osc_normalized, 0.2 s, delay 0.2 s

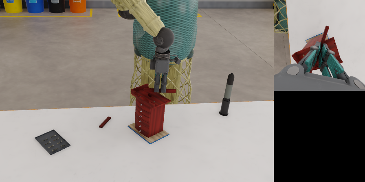R 660 -38 231, 0 0 -100, 100 3 0, 7. Base. Camera 1823 -93 854, -87 -4 -49, -6 100 3

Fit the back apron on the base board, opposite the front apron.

[-0.011, 0.000, 0.005, -0.001, 0.001, 0.233, 1.00, 0.000, 0.000, 0.000]
